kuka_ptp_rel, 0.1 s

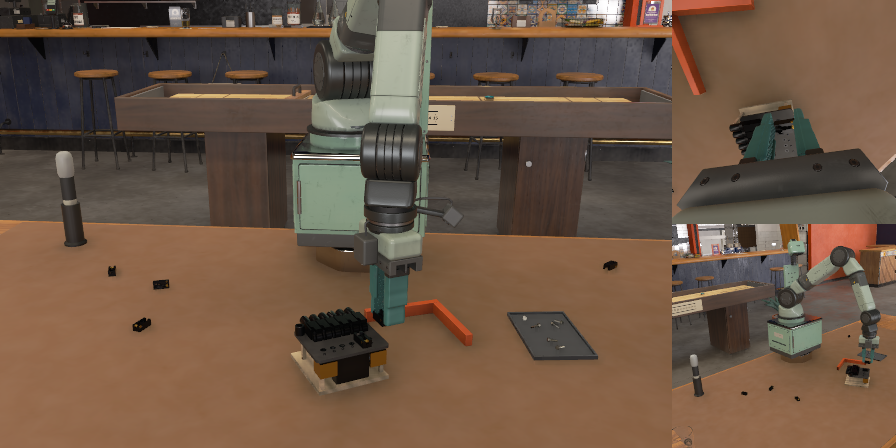R joints -22 48 -13 107 21 27 55, 457 65 100, 0 0 -100, 87 49 0, 28. Camera 1282 79 502, -94 -10 -32, -10 99 0

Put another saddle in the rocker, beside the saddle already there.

PTP_REL {A1 0.44, A2 0.56, A3 0.24, A4 -0.16, A5 0.12, A6 -0.44, A7 -0.36}
GRIP(18.2)
